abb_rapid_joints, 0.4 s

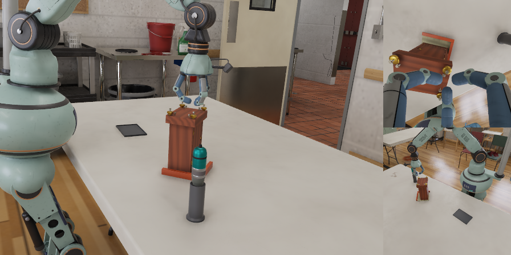R joints 48 36 91 4 51 106, 365 -408 239, 0 1 -100, -92 -40 0, 18, tips 0 -17 133, 14 9 133, -14 8 132. Torso joints 321. Base. Camera -193 -1315 494, 50 82 -29, 86 -51 6
MoveAbsJ [48.4,35.6,90.9,4.2,51.3,105.5], vmax, fine, tool0;
g_MoveTo 17.6;
Set_thumb [0.0,-17.1,132.9];
Set_index [14.2,8.8,132.7];
Set_middle [-14.4,8.3,132.4];
Set_torso [320.5];
Set_base [0.0,0.0,0.0];

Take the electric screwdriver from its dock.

MoveAbsJ [52.1,37.8,85.2,3.7,55.9,107.2], vmax, fine, tool0;
g_MoveTo 29.6;
Set_thumb [0.0,-23.1,132.9];
Set_index [20.2,11.7,132.7];
Set_middle [-19.4,11.3,132.4];
